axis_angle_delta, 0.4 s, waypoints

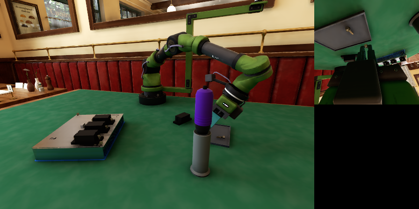R 349 363 50, 0 -53 -85, 99 -11 7, 11. Camera 831 410 283, -86 -40 -31, -41 91 -4

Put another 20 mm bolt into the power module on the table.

position: -1.6 -3.5 2.1; rotation: 0.51 0.71 0.49 25.6; gripper: 0.0
